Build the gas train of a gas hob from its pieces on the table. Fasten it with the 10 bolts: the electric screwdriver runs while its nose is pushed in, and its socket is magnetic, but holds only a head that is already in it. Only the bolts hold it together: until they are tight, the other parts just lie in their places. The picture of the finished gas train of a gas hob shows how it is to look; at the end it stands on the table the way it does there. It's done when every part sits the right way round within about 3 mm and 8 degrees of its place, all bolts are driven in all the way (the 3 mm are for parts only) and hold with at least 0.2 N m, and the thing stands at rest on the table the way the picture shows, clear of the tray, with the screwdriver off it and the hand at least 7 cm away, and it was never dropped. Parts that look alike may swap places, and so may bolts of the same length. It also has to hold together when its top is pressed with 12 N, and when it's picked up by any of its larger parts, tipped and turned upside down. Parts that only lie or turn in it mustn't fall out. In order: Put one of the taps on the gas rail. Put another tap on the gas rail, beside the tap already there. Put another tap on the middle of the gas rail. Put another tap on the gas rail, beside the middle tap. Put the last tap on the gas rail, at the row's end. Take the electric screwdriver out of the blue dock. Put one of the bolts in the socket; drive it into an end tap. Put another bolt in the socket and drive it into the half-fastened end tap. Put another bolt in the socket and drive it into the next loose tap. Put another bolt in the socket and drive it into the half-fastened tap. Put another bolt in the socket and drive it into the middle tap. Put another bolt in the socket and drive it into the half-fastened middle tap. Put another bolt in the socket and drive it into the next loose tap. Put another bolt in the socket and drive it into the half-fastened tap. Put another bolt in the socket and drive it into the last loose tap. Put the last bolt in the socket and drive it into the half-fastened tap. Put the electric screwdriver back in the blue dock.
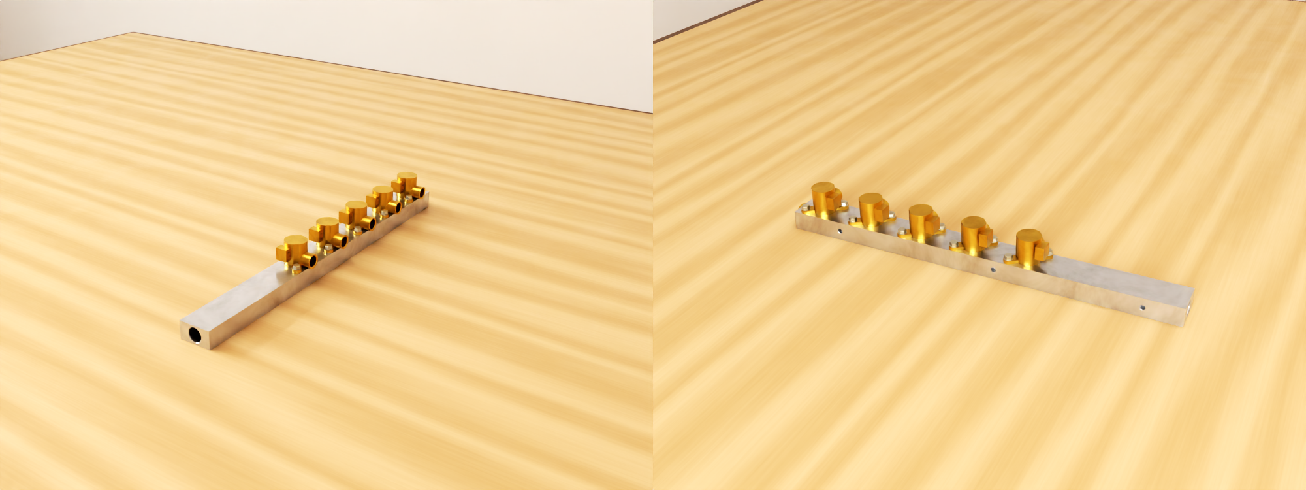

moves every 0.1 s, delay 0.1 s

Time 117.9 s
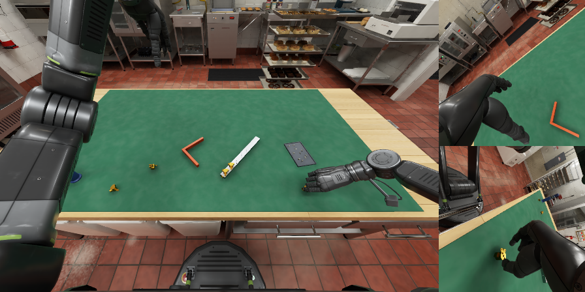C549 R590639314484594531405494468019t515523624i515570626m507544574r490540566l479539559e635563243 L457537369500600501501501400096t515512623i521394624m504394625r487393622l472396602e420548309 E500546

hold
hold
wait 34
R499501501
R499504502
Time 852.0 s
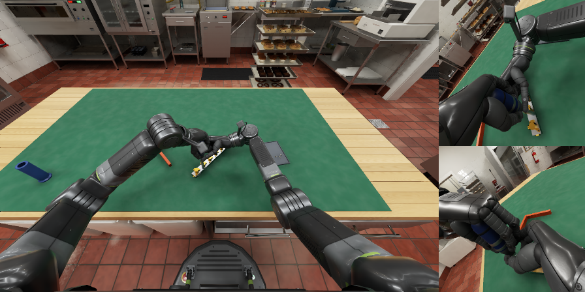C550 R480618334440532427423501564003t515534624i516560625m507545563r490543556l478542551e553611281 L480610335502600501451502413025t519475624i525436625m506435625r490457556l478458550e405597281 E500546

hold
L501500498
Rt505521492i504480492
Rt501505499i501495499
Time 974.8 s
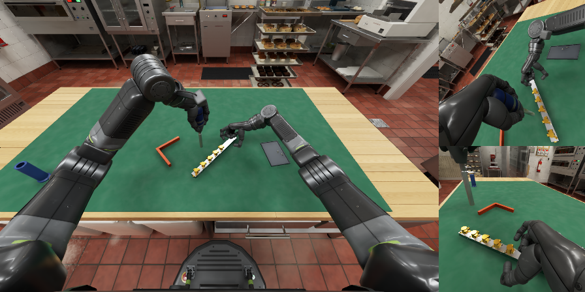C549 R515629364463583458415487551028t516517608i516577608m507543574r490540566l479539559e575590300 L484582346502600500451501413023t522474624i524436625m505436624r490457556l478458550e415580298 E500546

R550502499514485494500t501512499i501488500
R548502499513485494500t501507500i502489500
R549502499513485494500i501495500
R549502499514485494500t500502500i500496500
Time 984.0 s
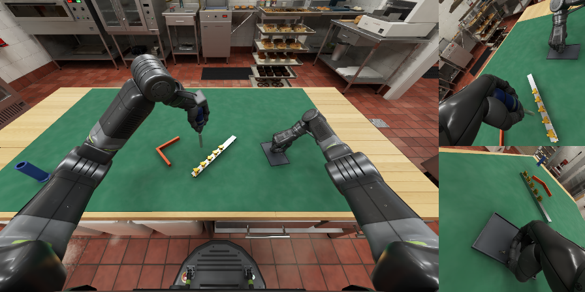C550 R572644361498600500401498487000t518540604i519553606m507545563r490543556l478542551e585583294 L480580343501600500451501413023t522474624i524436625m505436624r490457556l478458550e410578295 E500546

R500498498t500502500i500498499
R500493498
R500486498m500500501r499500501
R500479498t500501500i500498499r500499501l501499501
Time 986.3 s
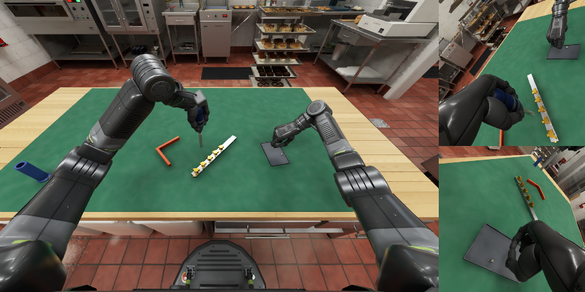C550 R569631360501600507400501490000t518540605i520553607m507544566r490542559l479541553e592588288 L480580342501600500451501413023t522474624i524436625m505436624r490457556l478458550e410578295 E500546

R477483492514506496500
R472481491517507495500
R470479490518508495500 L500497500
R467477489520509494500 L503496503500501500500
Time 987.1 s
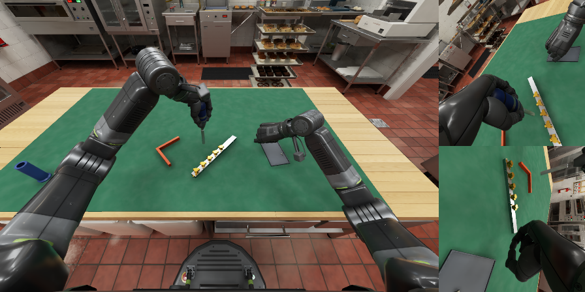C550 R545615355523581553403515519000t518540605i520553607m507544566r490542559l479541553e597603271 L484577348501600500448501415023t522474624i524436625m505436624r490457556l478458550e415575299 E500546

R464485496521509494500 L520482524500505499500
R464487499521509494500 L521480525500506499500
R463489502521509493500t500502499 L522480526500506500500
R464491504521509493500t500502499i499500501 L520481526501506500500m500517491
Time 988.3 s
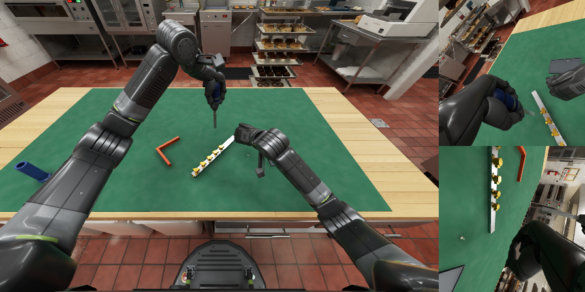C550 R529608356539558572409515537000t517541606i519552607m507544566r490542559l479541553e586610271 L494569360502600499440500420023t522474624i524436625m505436624r490457556l478458550e427566305 E500546

hold
hold
hold
hold
hold
hold
Lt499467487
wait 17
Lm500517492
hold
hold
hold
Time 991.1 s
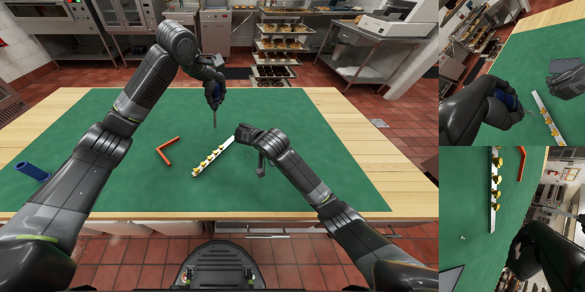C550 R529608355539558572409515537000t517541606i519552607m507544566r490542559l479541553e586610271 L494569360502600499440500420023t522474624i524436625m506436624r490457556l478458550e427566305 E500546

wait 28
Lt500467487
hold
hold
Lt499467487
hold
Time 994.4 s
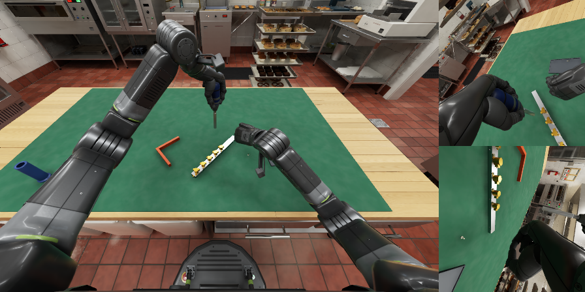C550 R529608355539558572409515537000t517541606i519552607m507544566r490542559l479541553e586610271 L494569360502600499440500420023t523474624i524436625m506436624r490457556l478458550e427566305 E500546

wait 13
Lt498467487
R500500499499500501500t501505498i501496498m500500501
R501502499497500502500t502511494i502491494
R503506501493500504500t502511493i502490494r500500501
R504511503489501507500t501506496i501495497m500500502r500499503l500500502
R505516505484501510500t500498499i499502500m500501504r500498504l500500503
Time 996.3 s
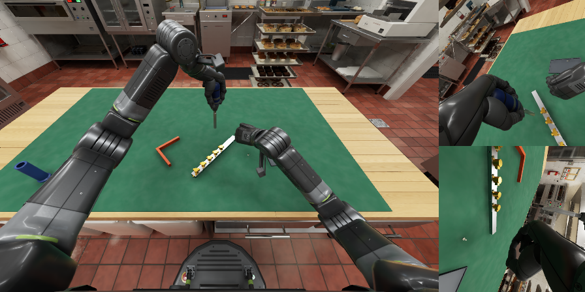C550 R530610356537564568408514537000t518542606i519552607m507544567r490542559l479541553e586609271 L494569360502600499440500420023t523474624i524436625m506436624r490457556l478458550e427566305 E500546

R506521506480501512500t500495501i499506501m500500504r500499502l500500504
R508524506478500513500t500495501m499500506r500500502
R508526506477500514500t500496501i499505501m500499504r500500502
R508525506476501515500t500497500m500500502l500499501
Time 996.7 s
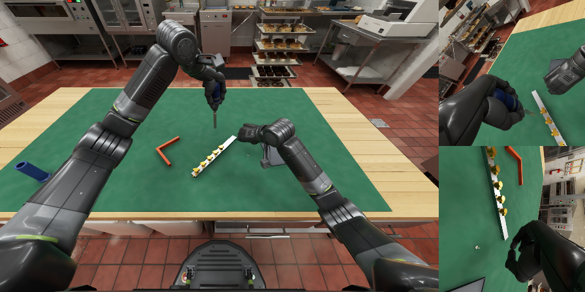C550 R532619357527583549407509535000t518538606i519556607m506544571r490541562l479541557e586608273 L494569360502600499440500420023t523474624i524436625m506436624r490457556l478458550e427566305 E500546

R508525507476501515500m500500501r500500502
R508525507478501514500i500501500r500500502l500499501
R507523506481500512500
R507518504484500510500
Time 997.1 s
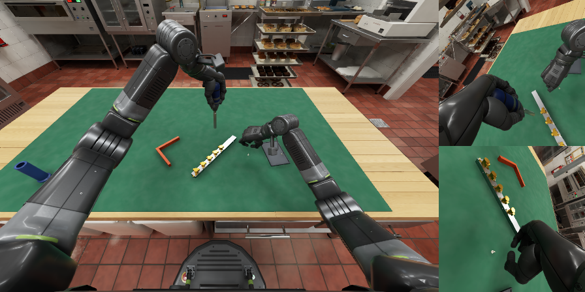C550 R535632359507599516406501534001t518535606i518559608m506544574r490541565l478540559e582605279 L494569360502600499440500420023t523474624i524436625m506436624r490457556l478458550e426566304 E500546

R504512503489500507500l501499501
R502507502493501504500
hold
hold
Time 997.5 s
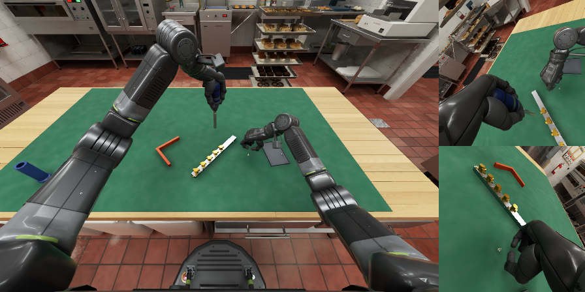C550 R536637360498600501406498534001t518535606i518559608m506544574r490540566l479539560e580603281 L494569360502600499440500420023t523474624i524436625m506436624r490457556l478458550e426566304 E500546

hold
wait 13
R500499499t500501500i500498500
R500502499t500504500i500495500
R499505498
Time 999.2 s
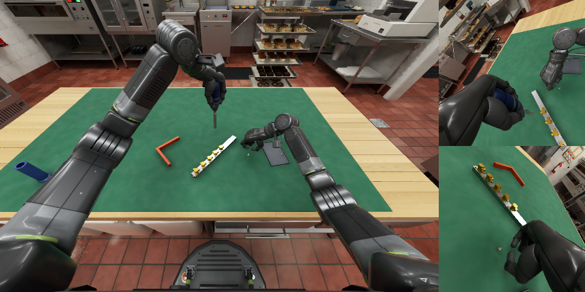C550 R536637360498600501406498535001t518535606i518559608m506544574r490540566l479539560e580603281 L494569360502600499440500420023t523474624i524436625m506436624r490457556l478458550e426566304 E500546

R499510498i501495500
R499512499i501495500
R499510499t500502500
R498506497t500503500
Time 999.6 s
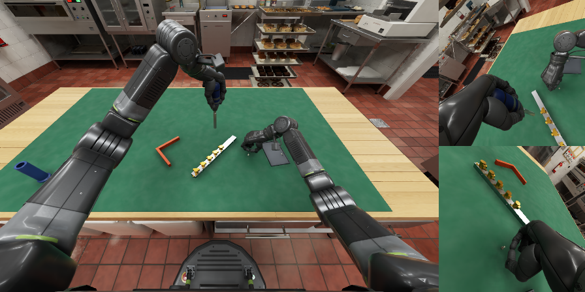C550 R536641360498600501406498534000t518539606i519553608m506543574r490540566l479539560e580604281 L494569360502600499440500420023t523474624i524436625m506436624r490457556l478458550e426566304 E500546

R498502495t500504500
R498500493t500501499i500497498
R498499492t501506496i501492495m500500498r500500498l500501498
R497499492t501510493i502489492l500500498
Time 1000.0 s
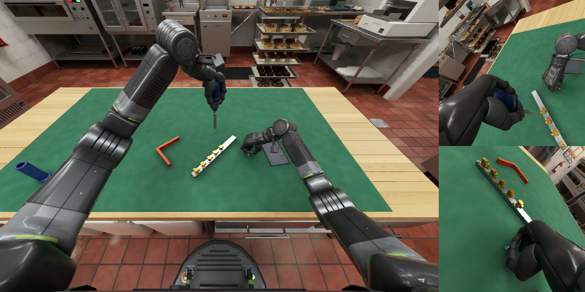C550 R535643358498600501406498534000t517540607i519552608m506543574r490540566l479539560e580606279 L494569360502600499440500420023t523474624i524436625m506436624r490457556l478458550e426566304 E500546

R497498494t501509495i502492494m500500498 Li498513496
R498496496t501504498i501497498m500500501r499500500l500500501
R499491498t500496500i499507500m500500502r500500502
R500486499t500494501i499509501r500500502
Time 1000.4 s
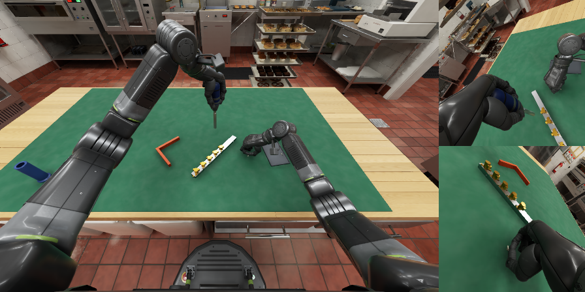C550 R534643356498600501406498535000t517540606i519551607m506543573r490540564l479539558e581607278 L494569360502600499440500420023t523474624i525436625m506436624r490457556l478458550e426566304 E500546

R500484499i499507500l500500501
R500486498t500497500
R500491498
hold
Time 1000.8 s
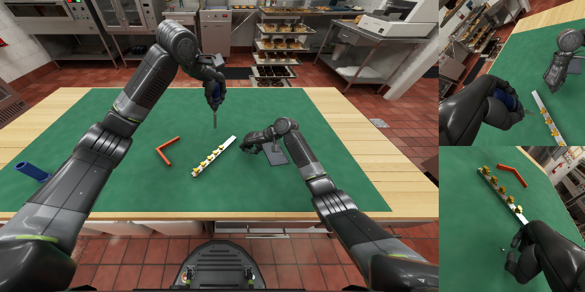C550 R534637356498600501406498535001t517535606i518559608m506544574r490540566l479539559e581605279 L494569360502600499440500420023t523474624i525436625m506436624r490457556l478458550e426566304 E500546

hold
hold
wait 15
R500499498500506500500
R499501497500513500500
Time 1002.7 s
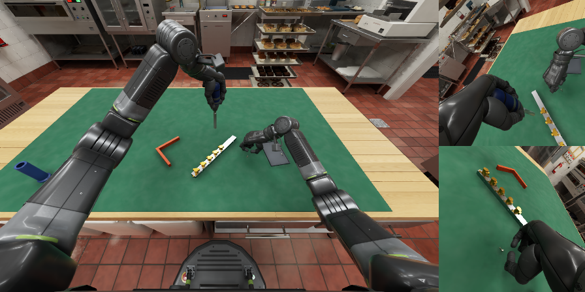C550 R535637356498600501406498535001t517535606i518559608m506544574r490540566l479539560e581605279 L494569360502600499440500420023t523474624i525436625m506436624r490457556l478458550e426566304 E500546

R500502495500517500500
R500502495500516500500
R500501497501511500500
hold
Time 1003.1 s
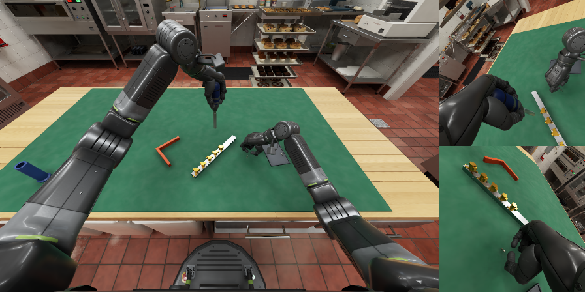C550 R535638355498600501415498552001t517535606i518559608m506544574r490540566l479539560e582609274 L494569360502600499440500420023t523474624i525436625m506436624r490457556l478458550e426566304 E500546

hold
hold
hold
hold
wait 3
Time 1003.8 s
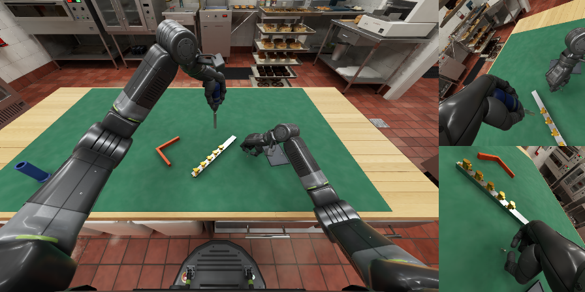C550 R535638355498600502417497556001t517535606i518559608m506544574r490540566l479539560e582610273 L494569360502600499440500420023t523474624i525436625m506436624r490457556l478458550e426566304 E500546

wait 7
R499500498
R498502498
R497503497
R497504497
R497504497
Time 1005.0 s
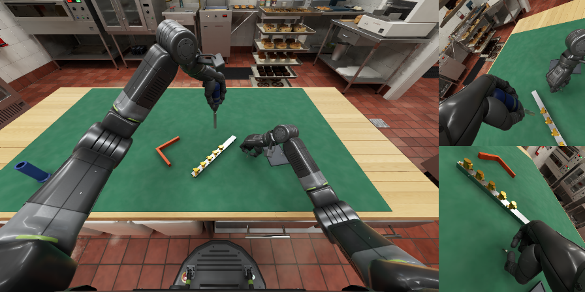C550 R534640354498600502417497556001t517535606i518559608m506544574r490540566l479539560e582611272 L494569360502600499440500420023t523474624i525436625m506436624r490457556l478458550e426566304 E500546

R497505498
R497504498
R497504497
R498504498
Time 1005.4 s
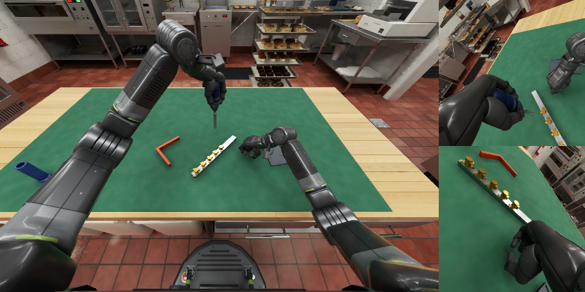C550 R533642354498600502417497556001t517535606i518559608m506544574r490540566l479539560e582611271 L494569360502600499440500420023t523474624i525436625m506436624r490457556l478458550e426566304 E500546

R499504499
R500504499
R500504499
R500505499
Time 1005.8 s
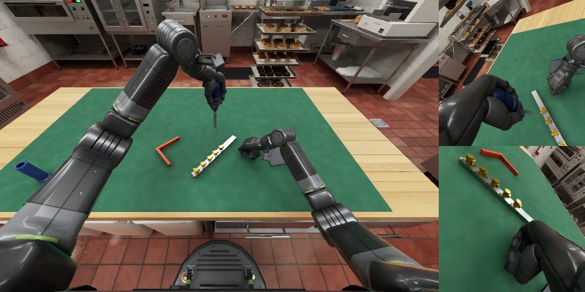C550 R533644354498600502417497556001t517535606i518559608m506544574r490540566l479539560e581612271 L494569360502600499440500420023t523474624i525436625m506436624r490457556l478458550e426566304 E500546

R500505499
R500499499
Rt500500501
hold
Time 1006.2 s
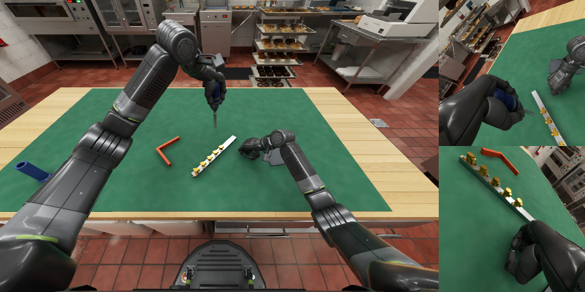C550 R533645354498600502417497556001t517535606i519559607m506544574r490540566l479539560e581612271 L494569360502600499440500420023t523474624i525436625m506436624r490457556l478458550e427566305 E500546

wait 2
Li497514495
Rt500499501
R499500499
R499502499
hold
R500501499t500501501i500499501
Rt500501500i500498500
Rt500504498i500496498m500500498r500500498l500500498
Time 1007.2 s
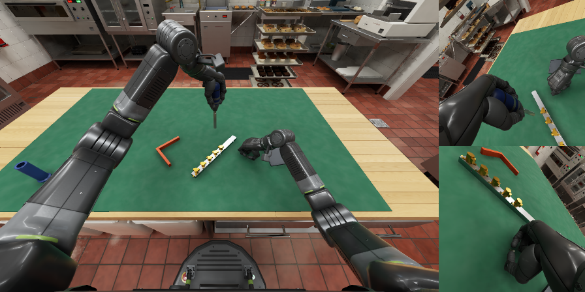C550 R533645354498600502417497556001t518535606i519559608m506544574r490540566l479539560e581612271 L494569360502600499440500420023t523474624i524436625m506436624r490457556l478458550e427566305 E500546

Rt501506497i501494497m500500497r500500497l501500497
Rm500500497
Rm500500497r500500497l501501497
Rt500502500m500500497r500500497
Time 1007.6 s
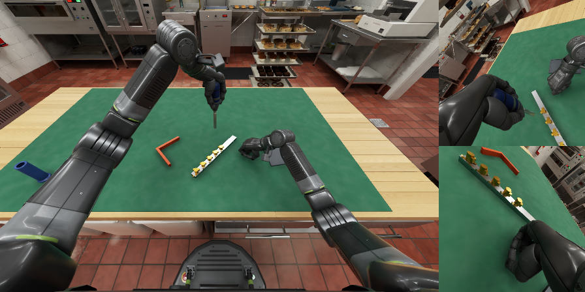C550 R533645354498600502417497556000t518540604i519554605m506543571r490540563l479539557e581612271 L494569360502600499440500420023t523474624i524436625m506436624r490457556l478458550e427566304 E500546

R499500499t500503500i500497500m500500497l500500498
Rm500500497r500500497l500500498
R499501499t500503499m500500497l500500498
Rm500500497r500501497l500501498
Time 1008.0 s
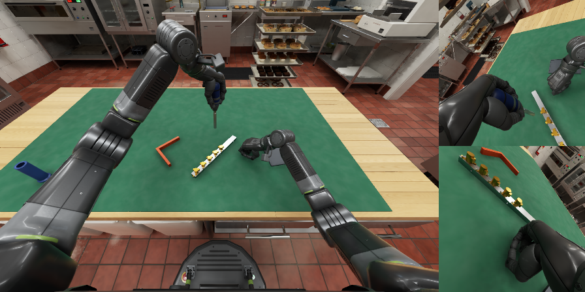C550 R533645354498600502417497556000t518540605i519554606m507544567r490540560l479540554e581612271 L494569360502600499440500420023t523474624i524436625m506436624r490457556l478458550e427566305 E500546

R500501499t500504498m500500497l500501498
Ri501497498
Rm500501498r499501498l500501499
Ri501496498l500501499
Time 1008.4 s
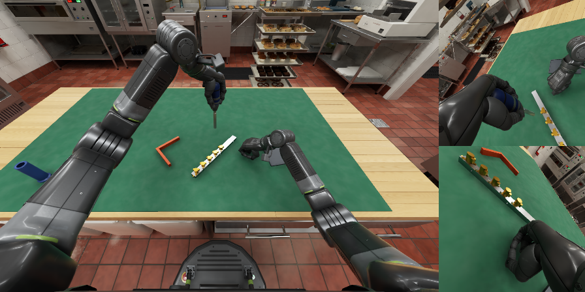C550 R533645354498600502417497556000t518540605i519554606m507544564r490541557l479541552e581612271 L494569360502600499440500420023t523474624i524436625m506436624r490457556l478458550e427566305 E500546

Rm500501499
Rr500502499
hold
hold
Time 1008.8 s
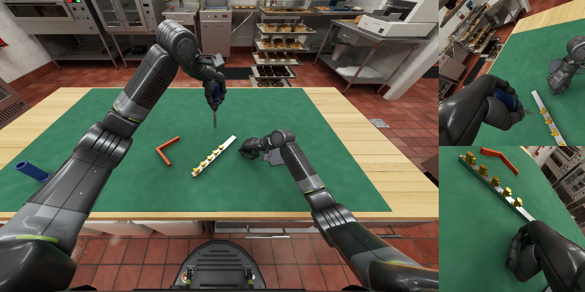C550 R533645354498600502417497556000t518540605i520554606m507545563r490543556l478542551e581612271 L494569360502600499440500420023t523474624i524436625m506436624r490457556l478458550e427566305 E500546

Re510494502
Ri500496499
R500499498t500503499i500497499
R500497498
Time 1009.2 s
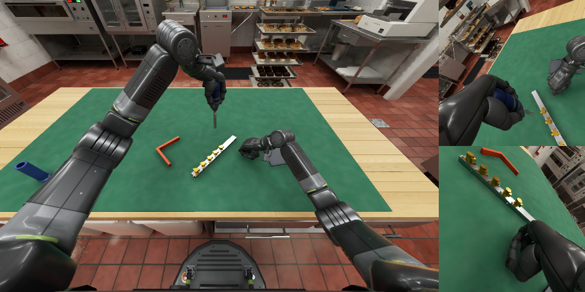C550 R533645354498600502417497556000t518540605i519554606m507545563r490543556l478542551e584610271 L494569360502600499440500420023t523474624i524436625m506436624r490457556l478458550e427566305 E500546

R500491499t500502499i500498499
R499484499m500500501r500500501
R499479499r500499501l500500501
R499478499m500500502
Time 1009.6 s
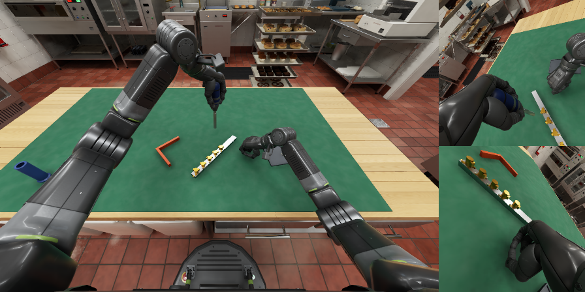C550 R533641353498600502417497556000t518540605i519554607m507545563r490543556l478542551e584610272 L494569360502600499440500420023t523474624i524436625m506436624r490457556l478458550e426566304 E500546

R500480500r500499501l501499501
R500484499t500501500r500500501l501499501 Li498513496
R500491499
R499495499m500500501r500500501
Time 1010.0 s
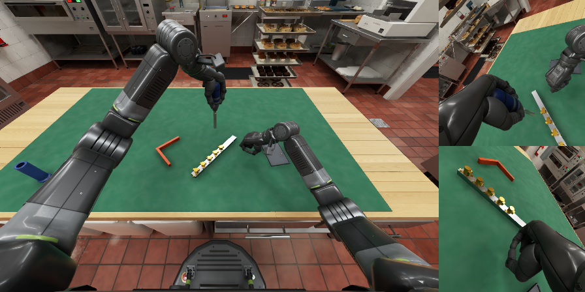C550 R533635353498600502417497556000t518540605i519554607m507545565r490542557l479541552e585608273 L494569360502600499440500420023t523474624i524436625m506436624r490457556l478458550e426566304 E500546

Rl500500501
hold
hold
hold
hold
R500499499
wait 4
R499498499
R498496498502500499500
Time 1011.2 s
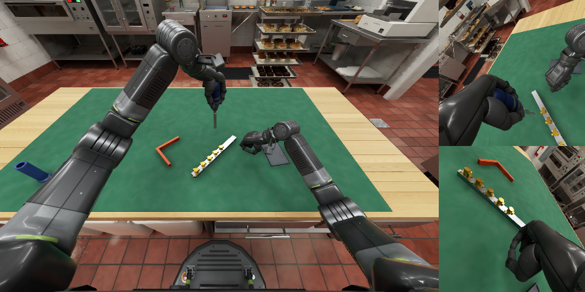C550 R533634354498600502417497556000t518540605i519554607m507545565r490542558l478541553e585608274 L494569360502600499440500420023t523474624i525436625m506436624r490457556l478458550e426566304 E500546

R496493498504500497500
R494491496506501495500
R492487495508501494500
R490484494510501492500
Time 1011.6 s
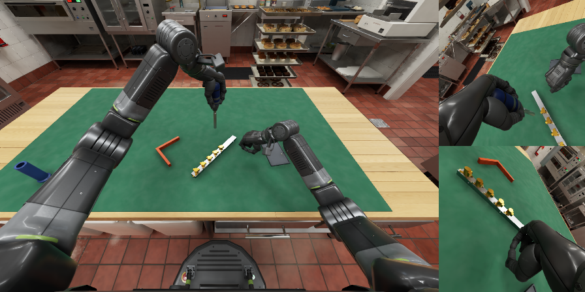C550 R531632353503600508417498556000t518540605i519554607m507545565r490542558l478541553e586608273 L494569360502600499440500420023t523474624i525436625m506436624r490457556l478458550e426566304 E500546

R489481494512501490500
R486479493514501489500
R484477493516501488500
R482476492517502486500
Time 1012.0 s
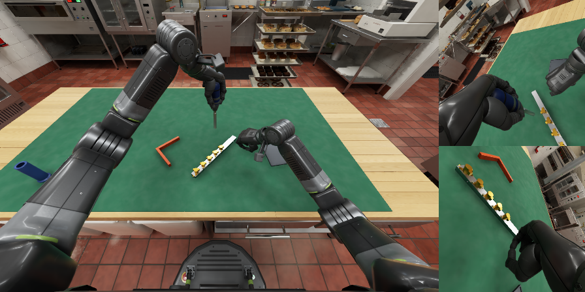C550 R527624352516595525418499557000t518540605i519554607m507545565r490542558l478541553e585608273 L494569360502600499440500420023t523474624i525436625m506436624r490457556l478458550e426566304 E500546

R481475492518502485500
R481477494519502485500
R481479497519501485500 L500497500
R482483500518501485500 L502496503500501500500
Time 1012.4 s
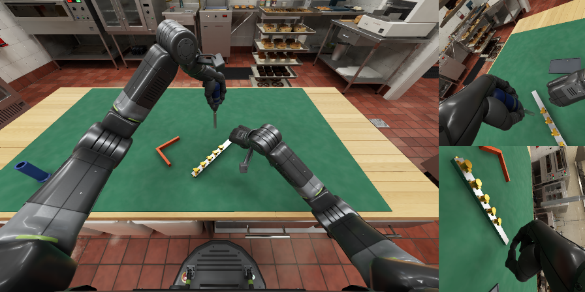C550 R521615350533583545419500559000t518540605i519554607m507545565r490542558l478541553e581609275 L494569360502600499440500420023t523474624i525436625m506436624r490457556l478458550e427566304 E500546

R482485503519502485500 L506493507500502500500
R482488505519502486500 L509490512500503500500
R481490508519502486500 L513487516501504499500
R481493511519501485500 L517485521501505499500
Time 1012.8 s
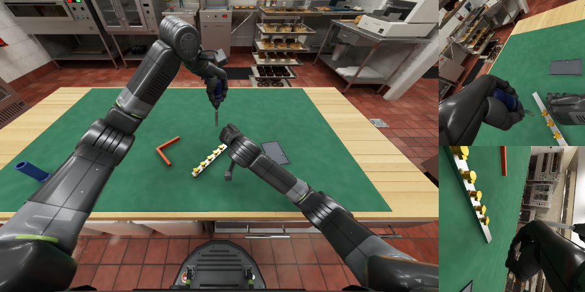C550 R515609352549561563421501561000t518540605i519554607m507545565r490542558l478541553e575609278 L496567363502600498438500422023t523474624i525436625m506436624r490457556l478458550e430563306 E500546

R481495513518501485500 L519483522501505499500
R483496515518501486500 L520483521501505499500
R485497515517502487500 L520485515501504499500
R488497515515501489500 L519489506501503500500
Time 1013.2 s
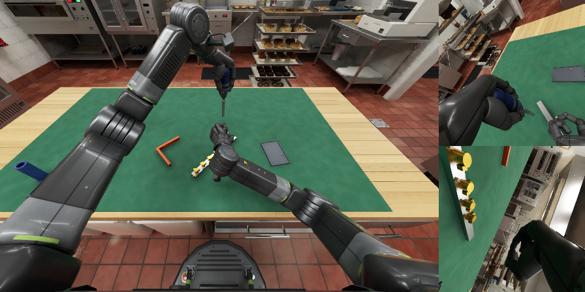C550 R507605359561529574422501563000t518540605i519553607m507545565r490542558l478541553e566608281 L504561373503600499432501427023t523474624i525436625m506436624r490457556l478458550e442553308 E500546

R491496514513501490500 L518493496501503500500
R493496512510500492500 L518498487
R495497510508500494500 L516500482
R498497508506500496500 L514501481
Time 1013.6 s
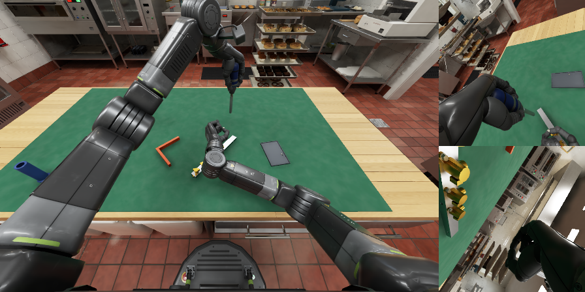C550 R504604364564510576424500564000t518540605i519553607m507545565r490542558l478541553e563607283 L510560372503600499430502429023t523474624i525436625m506436624r490457556l478458550e446552308 E500546

R500497507504500497500 L511500483
R501498505 L507500487
R502498503 L505499492
L502499496
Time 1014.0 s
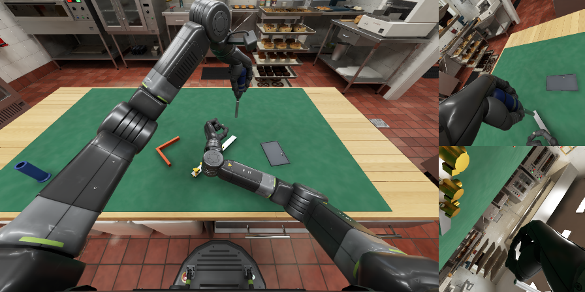C550 R503602367564502577423499564000t518540605i519553607m507545565r490542558l478541553e562606284 L515561366503600500430502429023t523474624i525436625m506436624r490457556l478458550e446555308 E500546

hold
hold
hold
hold
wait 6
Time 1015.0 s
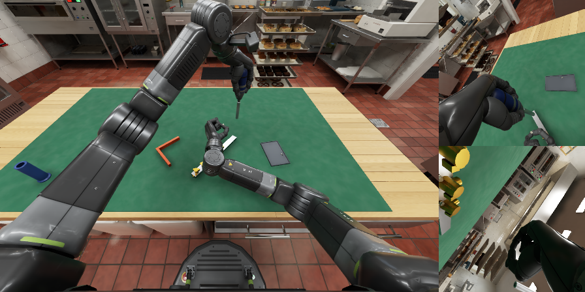C550 R504602368564502577423499564000t518540605i519553607m507545565r490542558l478541553e562606284 L516561365503600499430502429023t523474624i525436625m506436624r490457556l478458550e446555308 E500546

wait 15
L497498499
L494498499500501500500
L488499500
L484501500500502500500
L479503500500503500500
